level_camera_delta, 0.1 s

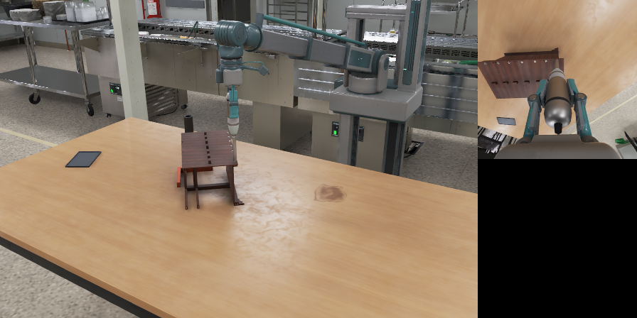R -29 443 1367, 0 100 0, 11 0 -99, 34. Base. Camera 763, -1 40 92, 100 3 0

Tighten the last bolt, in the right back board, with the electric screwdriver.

R499506499499500500466
